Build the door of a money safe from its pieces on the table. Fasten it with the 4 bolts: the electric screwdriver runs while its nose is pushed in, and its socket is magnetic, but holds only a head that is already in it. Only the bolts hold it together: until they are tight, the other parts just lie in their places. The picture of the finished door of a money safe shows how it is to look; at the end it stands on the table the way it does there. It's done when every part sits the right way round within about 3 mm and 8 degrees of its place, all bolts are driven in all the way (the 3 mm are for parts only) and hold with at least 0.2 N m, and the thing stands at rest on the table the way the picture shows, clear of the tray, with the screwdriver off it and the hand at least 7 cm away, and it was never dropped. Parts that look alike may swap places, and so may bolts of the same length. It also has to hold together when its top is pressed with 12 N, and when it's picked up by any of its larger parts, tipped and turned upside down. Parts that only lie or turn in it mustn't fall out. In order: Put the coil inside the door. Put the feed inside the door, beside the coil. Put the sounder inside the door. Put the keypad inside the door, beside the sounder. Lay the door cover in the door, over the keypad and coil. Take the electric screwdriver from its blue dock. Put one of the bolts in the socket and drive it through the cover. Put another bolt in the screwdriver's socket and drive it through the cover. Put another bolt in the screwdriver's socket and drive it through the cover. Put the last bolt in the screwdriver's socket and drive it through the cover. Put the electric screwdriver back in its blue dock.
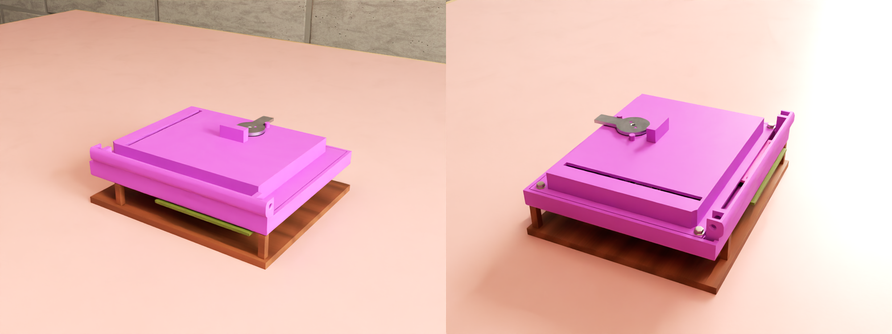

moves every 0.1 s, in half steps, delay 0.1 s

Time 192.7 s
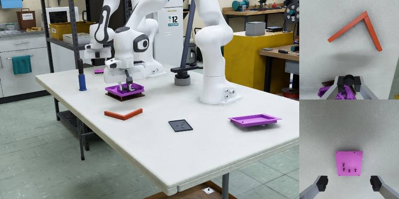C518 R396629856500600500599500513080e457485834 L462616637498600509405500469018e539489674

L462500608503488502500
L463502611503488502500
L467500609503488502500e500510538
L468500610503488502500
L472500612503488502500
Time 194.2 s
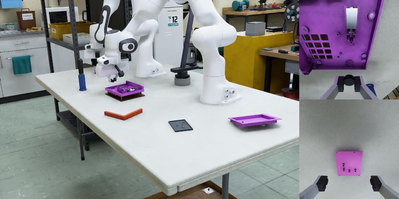C518 R396629856500600500599500513080e457485834 L439628713491599513418501443018e535504706

L499520497
L500510496e498508508
L499506497
hold
hold
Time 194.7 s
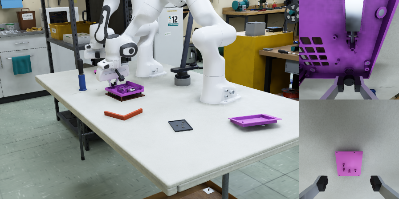C518 R396629856500600500599500513080e457485834 L438632712491599514419501442018e532508708

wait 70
L500502500
L500504500
L499506502
L499506502499502502500
L499506502
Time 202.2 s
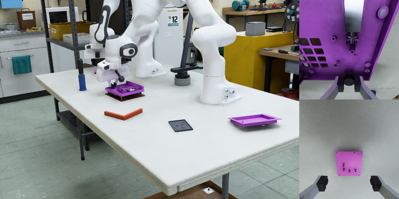C518 R396629856500600500599500513080e457485834 L438633713491599514418501442018e531509709

L500506500500500500500
L500506500
L500506500
hold
L500504500
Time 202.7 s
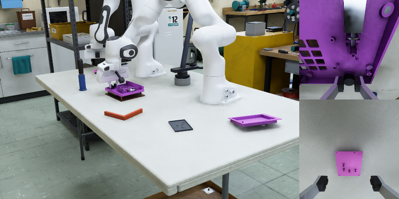C518 R396629856500600500599500513080e457485834 L438635713491599514418500442018e531510709

L501504498
L501504498
L501502498
L501502498
L501502498
hold
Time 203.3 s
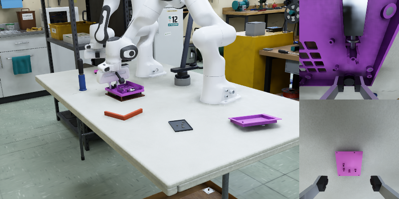C518 R396629856500600500599500513080e457485834 L439636712490599514418500442018e530510709

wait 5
L501502498498500499515
L501502498498500499507
hold
hold
hold
hold
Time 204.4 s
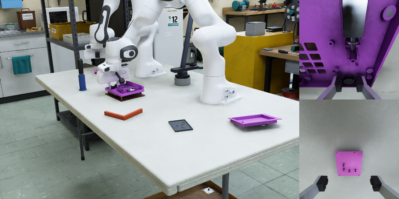C518 R396629856500600500599500513080e457485834 L439636712491599513418500442025e530510709

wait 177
L500498500
R500510500 L500488500
R500524500 L502472501
R502536501 L502450497
R502542501 L502432492500498500500
R502540501 L510430471500494500500e537454474
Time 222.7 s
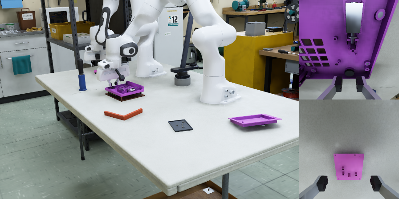C518 R397633856500600500599500513080e453488838 L439630712491599513418500443025e533507707

R498534499 L525438447498492499503
R498526499500500500500 L538460422497490501500
R500522500 L546480409497488501500
R500514500 L550496402497486498500e519470460
R498506499500500500460 L547500400497486498500
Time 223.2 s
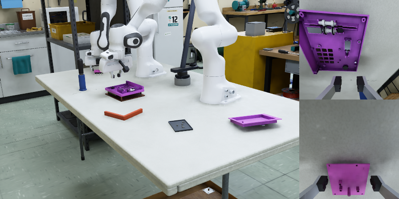C518 R397642856500600500599500513080e445493842 L446617697489599511423499436028e542494697

R499502502500500500460 L546504402497488498500
R499500502500500500460 L545504399496486500500e512480461
R500500500500500500490 L544502400496486500500
R500500500500500500490 L546500402496486500500
R500500500500500500490 L546498402497484498500e513484459
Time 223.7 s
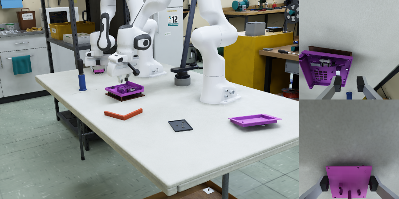C518 R396642856500600500599500513070e444494842 L460617668488599507432497427028e547487683

L546500402497484498500
L544500400496484500500
L545500399496484500500e511490462
L547500400497484498500
L550500399497482498500
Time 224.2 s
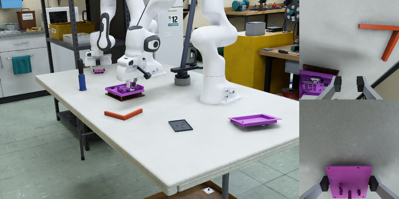C518 R396642856500600500599500513070e444494842 L471616644487599503442495418028e550484674

L550498399496482500500e509496473
L548498403496482500500
L547496404496482500500
L549498401497482498500
L550500399497482498500
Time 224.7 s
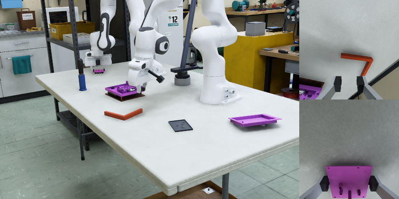C518 R396642856500600500599500513070e444494842 L484616618488599498456493411028e552483665

L546500397495482497500e478508486
L547500400494482499500
L550502402496484500500e468512487
R500500500 L556502405497482498500
L561502408497482498500
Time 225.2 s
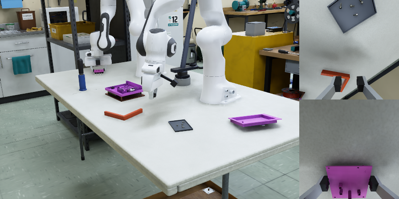C518 R396642856500600500599500513070e444494842 L497616592490599493470491405028e547485660

L572500417497482498500
L581500428497484498500
L589500442495484497500
L599502457495482497500e511498481
L604502472497482498500
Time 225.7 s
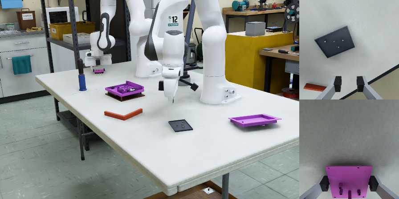C518 R396642856500600500599500513070e444494842 L517616571493599489485489402028e545486654

L606502483497484498500
L608502491497484498500e534490490
L611502498497486498500
L611500498498486496500
L608500496499484497500
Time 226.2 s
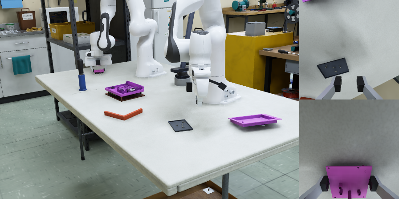C518 R396642856500600500599500513070e444494842 L546617567496599486499486401028e554484650

L606498495499486497500
L610498497498486496500
L609498498498486496500
L607500497499486497500e530498481
L605500496498488499500
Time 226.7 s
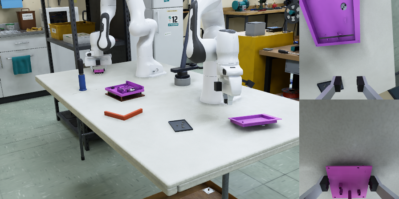C518 R396642856500600500599500513070e444494842 L575617566500599484512484402028e562483646

L604498498497490498500
L592498500498492496500
L573498500499492497500e528502489
L549500500
L531500500
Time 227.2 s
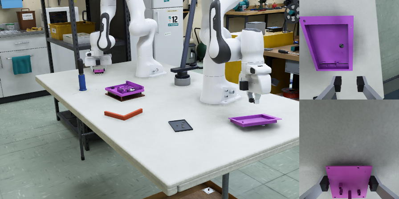C518 R396642856500600500599500513070e444494842 L600616565503599483520483404028e573482643

L517500499
L512500500
hold
hold
hold
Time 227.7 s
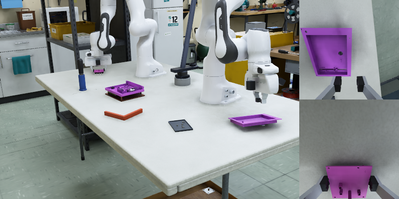C518 R396642856500600500599500513070e444494842 L605616565504599483521483404028e575483642

hold
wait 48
R502492501
R503476499
R501454498502498501500
R500432493500492500500
